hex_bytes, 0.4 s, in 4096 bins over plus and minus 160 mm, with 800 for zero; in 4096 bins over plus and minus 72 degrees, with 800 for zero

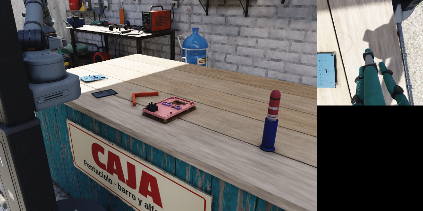R -542 409 1464, 24 94 -23, -21 -17 -96, 42. Base. Camera 1242, -1 38 92, 100 2 0

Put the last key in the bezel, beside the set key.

6CD77886F7F1811838ACE800800800
